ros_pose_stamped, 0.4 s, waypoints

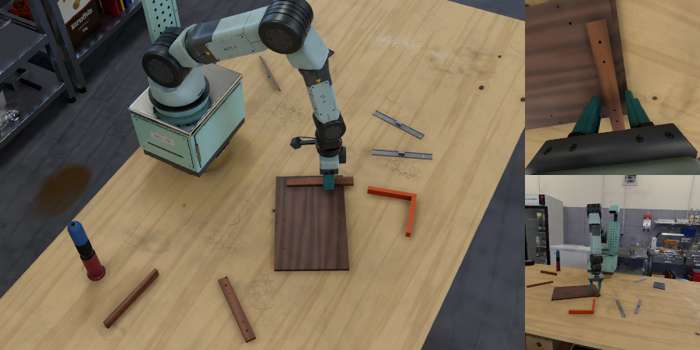R 400 59 29, 0 1 -100, -49 87 0, 44. Camera 917 -1001 1465, -37 53 -77, 86 51 -6
pose: {position: {x: 0.3995, y: 0.0590, z: 0.0293}, orientation: {x: -0.251, y: 0.968, z: 0.002, w: 0.001}}
gripper: {position: 0.0440}

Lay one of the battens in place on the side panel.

pose: {position: {x: 0.3798, y: 0.0478, z: 0.0241}, orientation: {x: -0.251, y: 0.968, z: 0.003, w: 0.000}}
